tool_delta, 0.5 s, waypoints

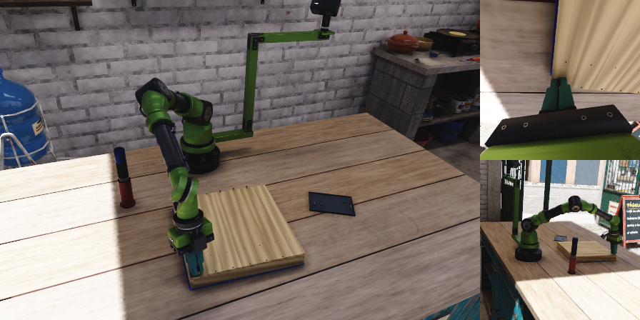R -75 690 569, 11 98 -16, 81 0 58, 6. Camera 751, 3 55 84, 100 -5 0

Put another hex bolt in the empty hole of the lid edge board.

R500500502500499500494
